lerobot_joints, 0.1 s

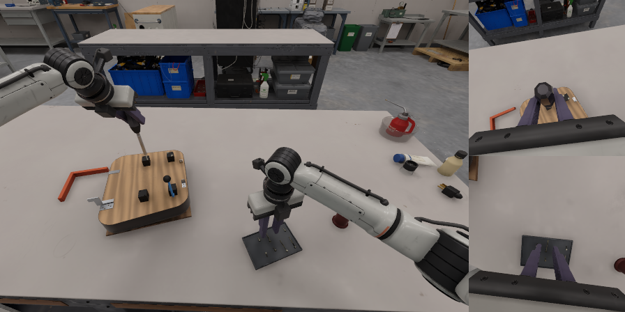R joints 53 20 -64 88 54 -98 36, 468 -88 42, 0 0 -100, 36 -93 0, 30. L joints 84 45 -76 72 66 -64 28, 715 334 253, 60 0 -80, 0 -100 0, 31. Torso joints 378. Base. Camera 155 3 596, 75 2 -66, 3 -100 0
{"right_j1.pos": 52.7, "right_j2.pos": 19.9, "right_j3.pos": -64.0, "right_j4.pos": 88.1, "right_j5.pos": 54.2, "right_j6.pos": -98.3, "right_j7.pos": 36.3, "right_grip.pos": 23, "left_j1.pos": 83.8, "left_j2.pos": 44.9, "left_j3.pos": -75.9, "left_j4.pos": 71.7, "left_j5.pos": 66.0, "left_j6.pos": -64.5, "left_j7.pos": 28.3, "left_grip.pos": 24, "t1.pos": 378.2, "forward.pos": 0.0, "left.pos": 0.0, "turn_left.pos": 0.0}

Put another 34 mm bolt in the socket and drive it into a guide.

{"right_j1.pos": 52.5, "right_j2.pos": 20.0, "right_j3.pos": -64.0, "right_j4.pos": 88.2, "right_j5.pos": 54.1, "right_j6.pos": -98.2, "right_j7.pos": 36.4, "right_grip.pos": 7, "left_j1.pos": 83.0, "left_j2.pos": 45.3, "left_j3.pos": -75.9, "left_j4.pos": 72.1, "left_j5.pos": 65.6, "left_j6.pos": -63.8, "left_j7.pos": 28.6, "left_grip.pos": 17, "t1.pos": 378.3, "forward.pos": 0.0, "left.pos": 0.0, "turn_left.pos": 0.0}
